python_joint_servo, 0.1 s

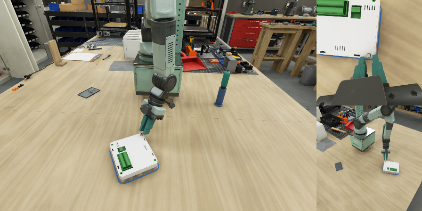R joints -7 51 5 134 54 -33 3, 379 -41 56, 30 -33 -89, -73 -68 0, 15. Camera 887 24 534, -82 -2 -57, -4 100 2
arm.servo_j([-0.116, 0.891, 0.090, 2.336, 0.951, -0.572, 0.056])
arm.gripper.move(0.015)

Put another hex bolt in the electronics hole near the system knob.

arm.servo_j([-0.107, 0.845, 0.080, 2.360, 0.957, -0.534, 0.033])
